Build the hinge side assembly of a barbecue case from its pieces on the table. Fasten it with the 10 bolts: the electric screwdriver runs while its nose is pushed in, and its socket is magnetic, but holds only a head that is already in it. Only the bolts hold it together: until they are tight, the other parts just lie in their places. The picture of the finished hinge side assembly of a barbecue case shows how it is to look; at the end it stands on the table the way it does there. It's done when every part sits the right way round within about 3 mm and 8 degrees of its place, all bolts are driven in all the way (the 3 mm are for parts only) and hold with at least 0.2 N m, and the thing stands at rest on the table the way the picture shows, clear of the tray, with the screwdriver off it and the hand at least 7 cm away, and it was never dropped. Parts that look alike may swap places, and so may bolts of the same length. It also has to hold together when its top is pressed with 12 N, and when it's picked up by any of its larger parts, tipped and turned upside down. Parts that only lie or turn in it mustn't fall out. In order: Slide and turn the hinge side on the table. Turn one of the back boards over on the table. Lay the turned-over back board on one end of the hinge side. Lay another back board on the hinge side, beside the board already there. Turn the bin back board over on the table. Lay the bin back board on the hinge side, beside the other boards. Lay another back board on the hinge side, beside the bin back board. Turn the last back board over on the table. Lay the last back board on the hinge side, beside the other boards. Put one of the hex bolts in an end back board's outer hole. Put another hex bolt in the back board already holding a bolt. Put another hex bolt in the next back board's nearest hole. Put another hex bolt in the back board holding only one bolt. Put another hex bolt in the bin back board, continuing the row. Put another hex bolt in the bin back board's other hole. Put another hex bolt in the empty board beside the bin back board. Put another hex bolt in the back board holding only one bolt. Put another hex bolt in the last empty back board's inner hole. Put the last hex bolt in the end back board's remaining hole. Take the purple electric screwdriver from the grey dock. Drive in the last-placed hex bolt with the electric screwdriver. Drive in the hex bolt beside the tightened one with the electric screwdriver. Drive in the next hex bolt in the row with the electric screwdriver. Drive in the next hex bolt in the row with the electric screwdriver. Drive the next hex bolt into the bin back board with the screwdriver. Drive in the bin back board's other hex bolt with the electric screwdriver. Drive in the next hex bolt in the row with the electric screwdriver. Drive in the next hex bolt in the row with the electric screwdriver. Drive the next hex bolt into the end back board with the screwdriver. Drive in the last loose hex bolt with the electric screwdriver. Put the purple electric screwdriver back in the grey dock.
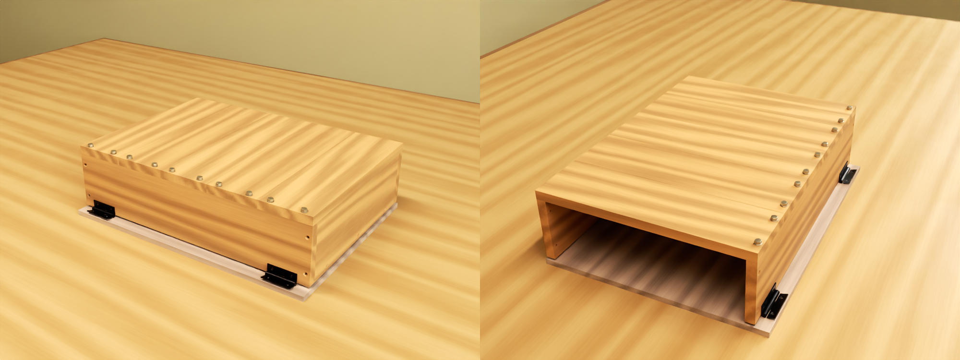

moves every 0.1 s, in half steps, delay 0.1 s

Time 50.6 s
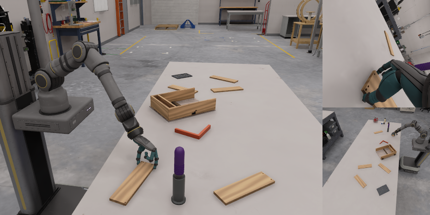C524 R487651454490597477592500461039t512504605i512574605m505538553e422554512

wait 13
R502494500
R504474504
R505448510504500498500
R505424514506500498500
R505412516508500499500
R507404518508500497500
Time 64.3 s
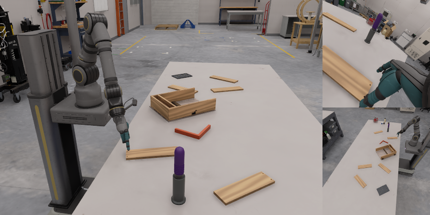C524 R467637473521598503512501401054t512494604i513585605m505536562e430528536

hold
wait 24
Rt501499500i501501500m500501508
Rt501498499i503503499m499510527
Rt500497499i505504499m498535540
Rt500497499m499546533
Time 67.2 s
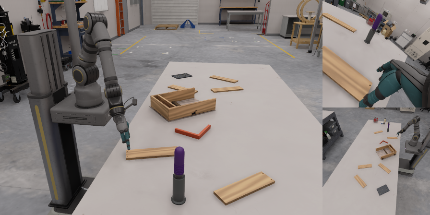C524 R467637472521598503512501401057t513493604i514586605m504539580e430528536

Rm500542517
Rm500525503
Rt500499500m500512500
hold
hold
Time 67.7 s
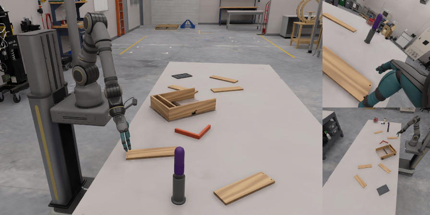C524 R467637472521598503512501401080t513490603i518587605m504588605e430528536

Rt500505501i500498500m500497500
R502500498498492502500i500497500m500495500
R506500498496482506500t500505501
R508500499495472508500t500504501i500502499m500501500
R512500501495466510500t500509502i501500500m500499500
R512498501495462510500t500513502i500497501m500497501
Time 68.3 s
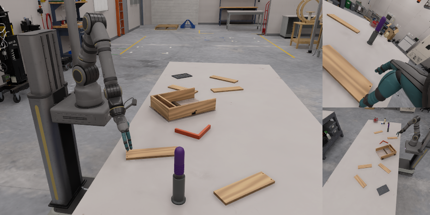C524 R468637472518598503521499402075t513495604i517581607m504585605e429528535

R514498503495460510500t500514501i500496500m500496500
R512498503495460510500i500497500m500497500
R514500501493460512500t500505500m500498500
R514500501493460512500t500486498i500508498m500501499
R514502503495458512500
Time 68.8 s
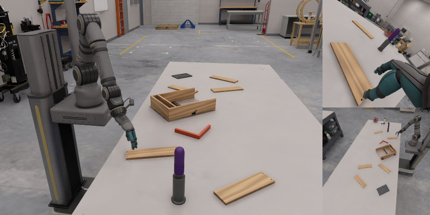C524 R470637473509600503550498413056t513510606i518576607m504582606e424528530

R512500503495458510500
R512502503497458508500m500501500
R512502503498458506500
R514502503500458502500
R514502503500458500500
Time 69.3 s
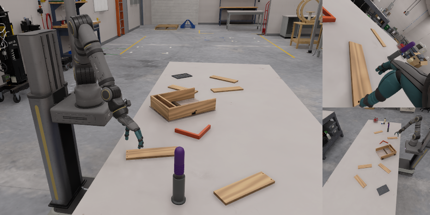C524 R473637474500600501575501434075t513496604i517584605m504584605e417529523

R514500501500458500500
R512498499500458498500
R512496499500458498500e393582425
R514496499500458498500
R514496499500458498500
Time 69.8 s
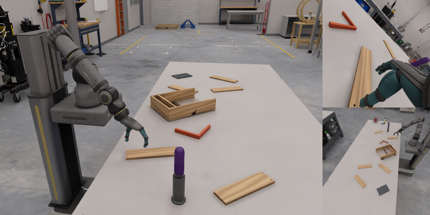C524 R475638475499600501593501463076t513495604i517584605m504584605e396540507

R514498501500458498500
R512500503500458498500
R512500503500456500500
R512500503500456500500
R514500503500456500500
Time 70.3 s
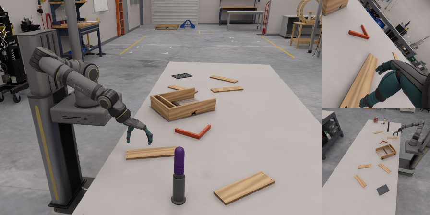C524 R478637474500600500600500495076t513495604i517584605m504584605e383560497

R514502503500458500500
R512502503500458500500e513556479
R512500503502458500500
R512500503500458500500
R514500501500458500500
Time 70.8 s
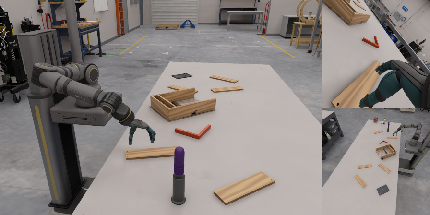C524 R480637475500600500596500529076t513495604i517584605m504584605e385573492

R514500501500458500500
R514500503500458500500
R512500503500458502500
R512500503500458502500
R514500503500458500500
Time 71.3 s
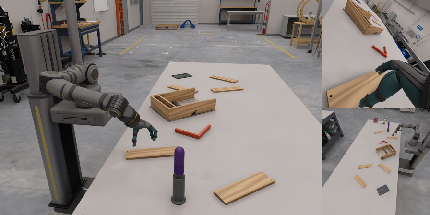C524 R482637475500600500581500559076t513495604i517584605m504584605e393580489

R514500503500458500500
R514500503500458500500e549518493
R512500503500458500500
R512500501500458500500
R512502501498458500500
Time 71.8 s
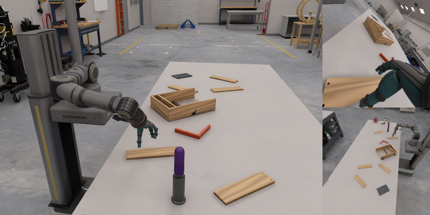C524 R485637475500600500557499582076t513495604i517584605m504584605e403583487

R514500503498458502500
R514500503500458502500
R512500503500458502500e558510508
R512498501500458500500
R512498503498458500500
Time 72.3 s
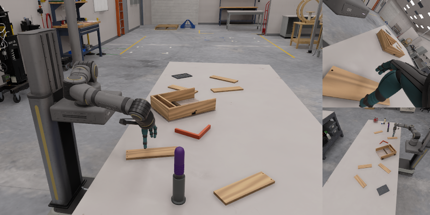C524 R487638475500600500527500596076t513495604i517584605m504584605e416584487

R512496503500460500500
R510500503500464500500
R508500501500470500500
R508500501498476500500
R506500500498480500500
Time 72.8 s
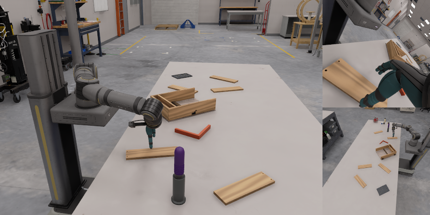C524 R489637475500600500497500600076t513495604i517584605m504584605e428585490

R504500502500488500500
R502500500500494502500
hold
hold
hold
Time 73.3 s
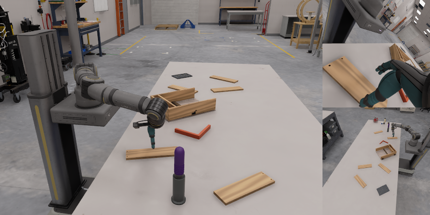C524 R490637475500600500488500599076t513495604i517584605m504584605e432585491

hold
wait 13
R500508500
R500528500
R500546500500498500500
R500554500
